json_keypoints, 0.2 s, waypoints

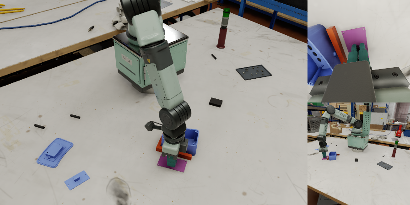R 429 -250 20, 0 0 -100, 54 -84 0, 7. Camera 875 -688 816, -59 48 -65, 63 78 0
{"arm": {"points": [428.9, -250.0, 139.6, 421.5, -238.5, 19.6, 436.1, -261.0, 19.5]}}

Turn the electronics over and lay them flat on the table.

{"arm": {"points": [429.3, -248.2, 162.0, 423.8, -239.6, 42.1, 434.8, -256.3, 42.0]}}
